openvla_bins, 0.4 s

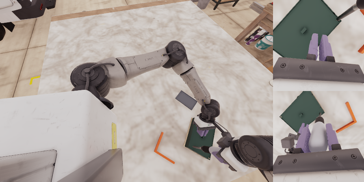R 340 247 361, 11 58 81, -83 51 -25, 34. L 379 240 531, 6 90 44, -100 9 -4, 8. Base. Camera 1461, 0 -42 -91

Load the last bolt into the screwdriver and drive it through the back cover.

128 129 129 128 128 128 37 128 129 127 129 128 128 24 128 128 128
